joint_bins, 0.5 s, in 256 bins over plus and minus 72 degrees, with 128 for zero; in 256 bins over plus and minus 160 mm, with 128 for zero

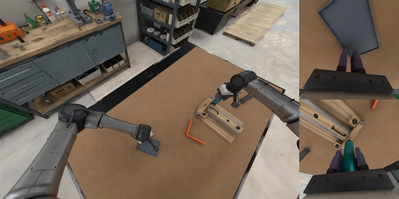R joints 73 61 -80 84 82 -83 23, 557 -448 223, 3 0 -100, -1 100 0, 34. L joints 69 19 -115 110 -122 69 -46, 341 31 43, 0 0 -100, -54 84 0, 14. Torso joints 392. Base. Head 0 60. Camera 227 0 764, 50 0 -87, 0 -100 0

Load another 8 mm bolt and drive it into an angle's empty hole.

128 128 128 128 128 128 128 0 128 128 128 128 128 128 128 38 128 128 128 128 128 128
